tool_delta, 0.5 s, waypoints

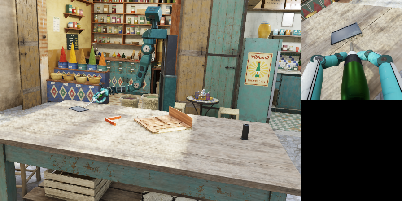R -462 549 2244, -60 42 -68, -27 69 67, 24, tips 0 -19 151, 18 11 151, -18 10 151. Base. Camera 605, 1 23 97, 100 -5 0

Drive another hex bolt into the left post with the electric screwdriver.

R501501501500500500485t501522487i461489474m538488475
